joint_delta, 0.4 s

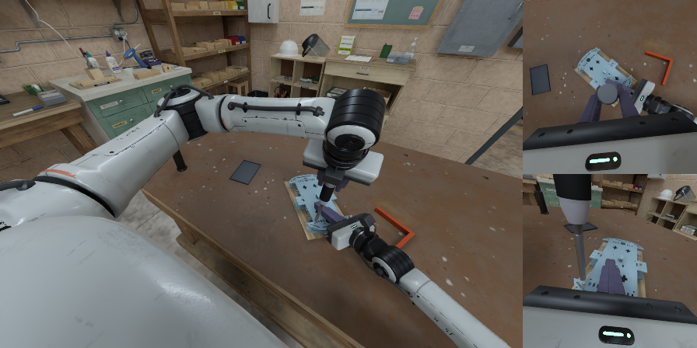R joints 43 26 -73 85 -138 11 8, 564 79 54, 54 77 -35, 82 -57 0, 0. L joints 89 25 -81 110 64 -97 85, 507 67 226, 47 3 -88, 7 -100 0, 34. Torso joints 345. Base. Head 33 43. Camera 139 45 559, 61 40 -68, 54 -84 0

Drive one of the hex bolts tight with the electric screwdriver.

R501500497498502504500501 L492501495502491505503490 B500500500
